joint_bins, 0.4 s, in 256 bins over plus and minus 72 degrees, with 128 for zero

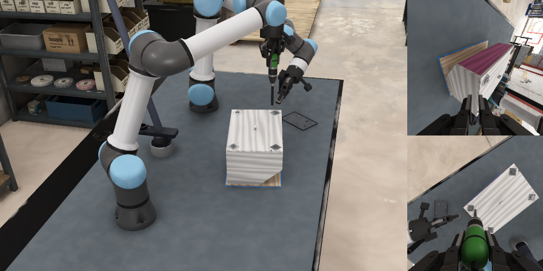R joints 43 24 52 76 90 74, 451 123 403, 0 0 -100, -52 -85 0, 35. L joints -16 8 113 77 48 -35, 468 226 187, -31 -79 -53, 14 -59 79, 12. Camera 736 -1582 1143, -28 80 -53, 95 29 -6

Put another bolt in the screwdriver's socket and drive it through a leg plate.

127 129 131 133 127 111 75 128 127 127 146 141 85 34
